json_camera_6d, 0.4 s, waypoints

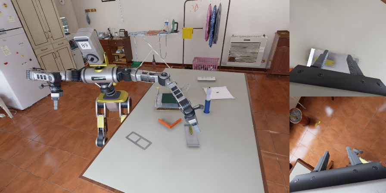R -621 62 1166, -19 89 41, -39 -45 81, 56. L 356 207 1129, 50 76 42, -9 53 -84, 60. Base. Camera 873, -9 -85 -52
{"right": {"position": [-0.621, 0.062, 1.166], "rotation": [-0.903, 0.008, -0.429, -0.387, -0.447, 0.807], "gripper": 0.056}, "left": {"position": [0.356, 0.207, 1.129], "rotation": [0.862, -0.386, -0.329, -0.086, 0.528, -0.845], "gripper": 0.060}, "base": [0.000, 0.000, 0.000]}

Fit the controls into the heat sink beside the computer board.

{"right": {"position": [-0.621, 0.062, 1.166], "rotation": [-0.903, 0.008, -0.429, -0.387, -0.447, 0.807], "gripper": 0.056}, "left": {"position": [0.386, 0.246, 1.147], "rotation": [0.861, -0.378, -0.340, -0.100, 0.528, -0.843], "gripper": 0.060}, "base": [0.000, 0.000, 0.000]}
